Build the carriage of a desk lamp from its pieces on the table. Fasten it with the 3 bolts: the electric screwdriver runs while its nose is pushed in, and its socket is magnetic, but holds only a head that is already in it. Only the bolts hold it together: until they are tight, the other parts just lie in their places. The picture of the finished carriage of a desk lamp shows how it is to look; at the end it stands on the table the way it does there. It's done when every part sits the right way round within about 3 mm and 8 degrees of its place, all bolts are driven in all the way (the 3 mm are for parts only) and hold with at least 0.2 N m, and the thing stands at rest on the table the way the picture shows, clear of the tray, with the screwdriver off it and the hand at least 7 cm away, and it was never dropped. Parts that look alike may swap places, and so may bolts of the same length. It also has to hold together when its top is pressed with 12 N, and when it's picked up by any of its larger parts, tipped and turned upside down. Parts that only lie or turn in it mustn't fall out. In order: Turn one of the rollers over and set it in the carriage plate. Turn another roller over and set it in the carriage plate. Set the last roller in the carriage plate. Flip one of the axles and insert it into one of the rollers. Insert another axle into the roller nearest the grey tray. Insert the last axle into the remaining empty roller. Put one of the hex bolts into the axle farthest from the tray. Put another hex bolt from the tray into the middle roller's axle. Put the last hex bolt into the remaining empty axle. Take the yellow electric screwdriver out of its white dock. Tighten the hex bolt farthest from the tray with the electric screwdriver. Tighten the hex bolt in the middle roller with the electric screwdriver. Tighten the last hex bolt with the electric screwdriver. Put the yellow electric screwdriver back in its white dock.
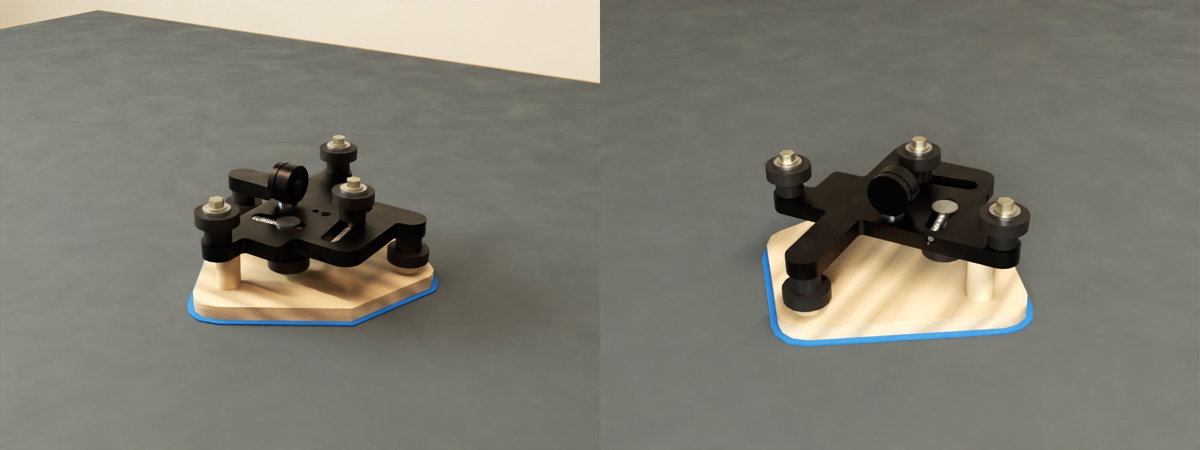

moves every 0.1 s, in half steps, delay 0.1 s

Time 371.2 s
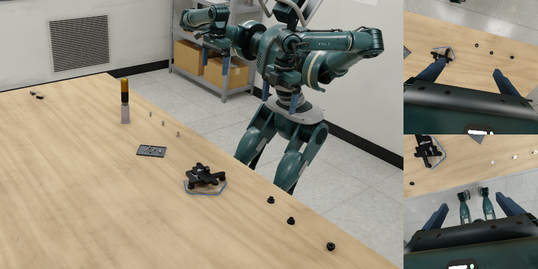C528 R523651656500600500438500578110e497621722 L574650578500600499563500422110e646600602

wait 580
B502503500
B505509500
B509516500
B512522500
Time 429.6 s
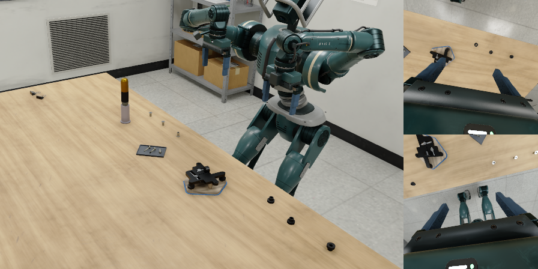C528 R524651654500600500438501578110e497621720 L575650575500600499563500422110e646600600

B515527500
B518531500
B519534500
B520536500
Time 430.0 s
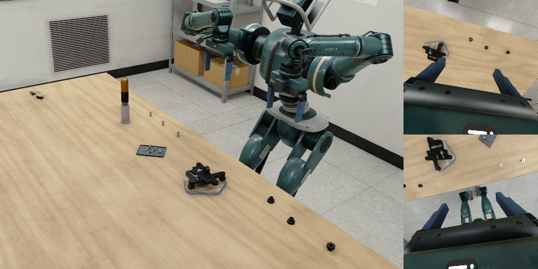C528 R526651640500600500438501578110e499621708 L577650562500600499563500422110e648600588

B520536500
B520534500
B519532500
B517529500
